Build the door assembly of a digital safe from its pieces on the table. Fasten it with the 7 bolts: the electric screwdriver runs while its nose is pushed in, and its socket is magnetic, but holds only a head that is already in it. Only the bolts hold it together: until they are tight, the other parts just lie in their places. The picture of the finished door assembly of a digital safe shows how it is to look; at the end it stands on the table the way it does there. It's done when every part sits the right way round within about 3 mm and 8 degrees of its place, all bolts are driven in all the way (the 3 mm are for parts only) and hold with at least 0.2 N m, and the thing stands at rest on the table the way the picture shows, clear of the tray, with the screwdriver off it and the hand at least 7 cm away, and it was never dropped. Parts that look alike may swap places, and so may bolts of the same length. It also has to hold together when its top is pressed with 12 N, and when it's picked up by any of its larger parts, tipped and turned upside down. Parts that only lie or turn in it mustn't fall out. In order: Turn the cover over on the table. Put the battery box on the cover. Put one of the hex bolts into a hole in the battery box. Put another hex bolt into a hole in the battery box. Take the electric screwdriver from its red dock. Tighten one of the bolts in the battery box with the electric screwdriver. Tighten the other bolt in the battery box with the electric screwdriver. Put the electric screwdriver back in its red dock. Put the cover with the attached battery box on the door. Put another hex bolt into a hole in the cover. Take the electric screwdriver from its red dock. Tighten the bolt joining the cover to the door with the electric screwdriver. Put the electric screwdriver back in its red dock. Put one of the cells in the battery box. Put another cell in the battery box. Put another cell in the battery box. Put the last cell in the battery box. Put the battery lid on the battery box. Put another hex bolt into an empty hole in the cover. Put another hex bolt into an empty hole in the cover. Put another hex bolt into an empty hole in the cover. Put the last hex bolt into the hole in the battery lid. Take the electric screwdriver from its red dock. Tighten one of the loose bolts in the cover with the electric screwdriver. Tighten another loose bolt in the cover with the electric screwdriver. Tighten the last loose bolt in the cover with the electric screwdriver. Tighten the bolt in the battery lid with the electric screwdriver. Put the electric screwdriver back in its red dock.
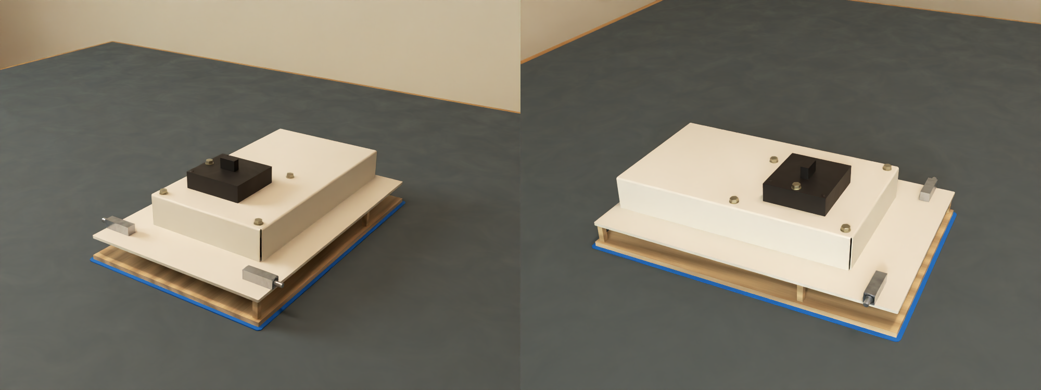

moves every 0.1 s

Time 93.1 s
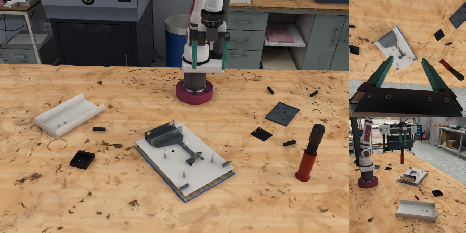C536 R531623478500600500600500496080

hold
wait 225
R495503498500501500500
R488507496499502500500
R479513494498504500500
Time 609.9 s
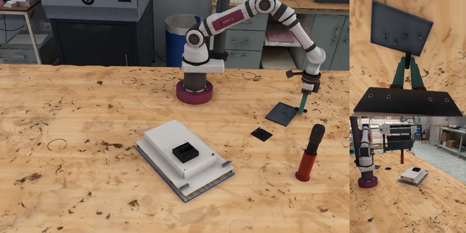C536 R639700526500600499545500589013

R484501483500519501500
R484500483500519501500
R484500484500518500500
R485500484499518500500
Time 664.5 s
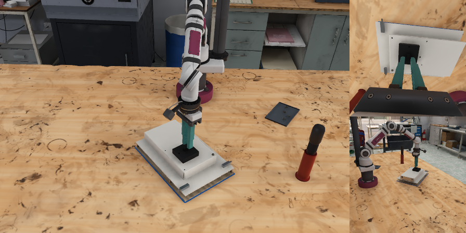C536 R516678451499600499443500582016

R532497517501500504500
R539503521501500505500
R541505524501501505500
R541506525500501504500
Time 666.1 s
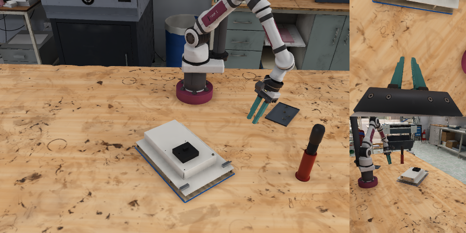C536 R580687495466594492447488584019

R537507530496501504500
R537508530496500504500
R536508531496501504500
R535508531496501504500
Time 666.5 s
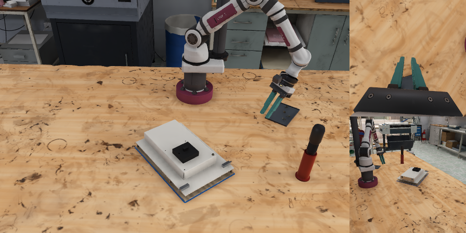C536 R594690506460591486449490585019

R536508532496501503500
R536508533496501503500
R535507533495501503500
R534507534495500502500
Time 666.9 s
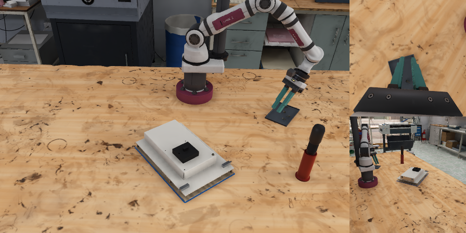C536 R611693522454586479450494587019

R533507535495500502500
R532506534496501501500
R530506531496501501500
R523505525497500501500
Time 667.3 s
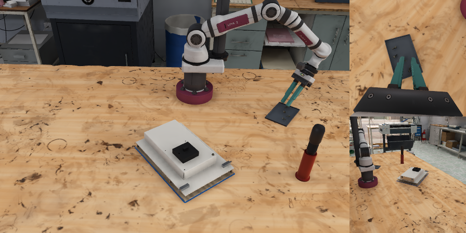C536 R624696536451583473451499587019

R515504518498500500500
R509503510
hold
R502501501
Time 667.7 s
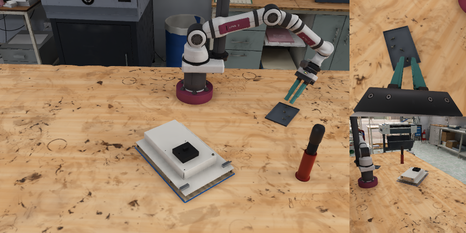C536 R629697541450582471451501587019

hold
hold
hold
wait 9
R500500500500500500496
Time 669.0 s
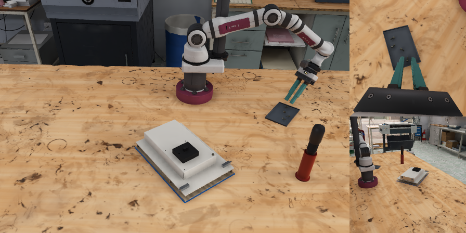C536 R629697541451582472451501587019

R499504499500502500500
R498509498500503500500
R497510498500503500500
R498509499
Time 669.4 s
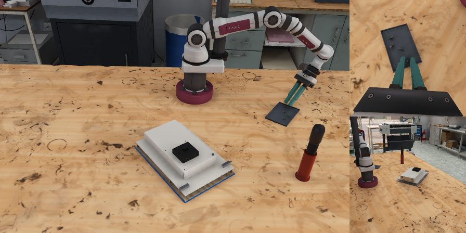C536 R628700540450582473454501589015

R499508500500501500500
R500507500500501500500
R501506500
R500505500
